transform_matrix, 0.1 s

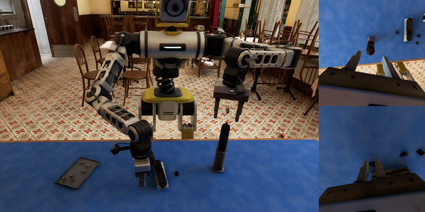R 501 -131 37, 0 0 -100, -99 -13 0, 19. L 409 172 245, 0 0 -100, -34 -94 0, 62. Base. Camera 1024 -98 588, -90 4 -44, 4 100 2
right matrix: 0.133 -0.991 0.001 0.501 -0.991 -0.133 0.005 -0.131 -0.004 -0.002 -1.000 0.037; gripper: 0.019
left matrix: 0.940 -0.340 0.003 0.409 -0.340 -0.940 -0.004 0.172 0.004 0.002 -1.000 0.245; gripper: 0.062
base: 0.000 0.000 0.000

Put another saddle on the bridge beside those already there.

right matrix: 0.132 -0.991 -0.001 0.501 -0.991 -0.132 0.005 -0.131 -0.005 0.000 -1.000 0.042; gripper: 0.016
